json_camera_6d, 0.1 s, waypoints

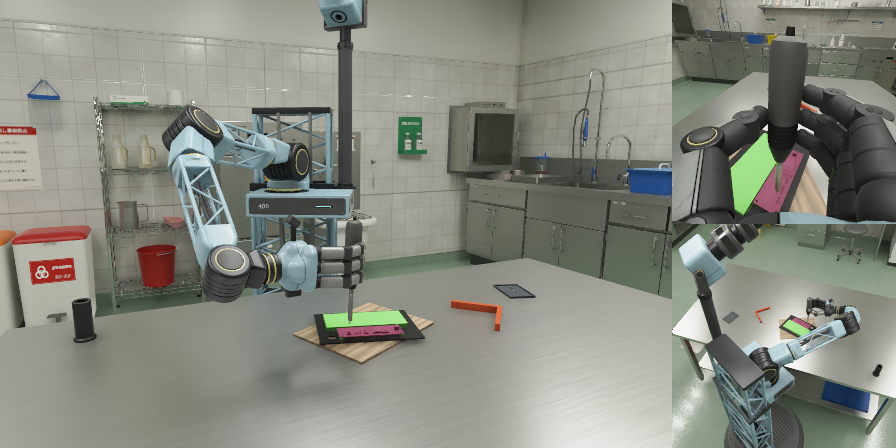R 29 75 981, 84 -7 53, 54 16 -83, 31, tips 0 -28 175, 30 26 177, 0 26 177, -30 25 177. Base. Camera 444, 0 -98 -17
{"arm": {"position": [0.029, 0.075, 0.981], "rotation": [0.032, -0.985, -0.172, 0.537, 0.162, -0.828], "gripper": 0.031, "thumb": [0.000, -0.028, 0.175], "index": [0.030, 0.026, 0.177], "middle": [0.000, 0.026, 0.177], "ring": [-0.030, 0.025, 0.177]}, "base": [0.000, 0.000, 0.000]}

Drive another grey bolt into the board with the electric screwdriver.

{"arm": {"position": [0.005, 0.094, 0.976], "rotation": [-0.013, -0.987, -0.157, 0.521, 0.127, -0.844], "gripper": 0.016, "thumb": [0.000, 0.001, 0.163], "index": [0.030, 0.012, 0.173], "middle": [0.000, 0.011, 0.173], "ring": [-0.030, 0.009, 0.172]}, "base": [0.000, 0.000, 0.001]}
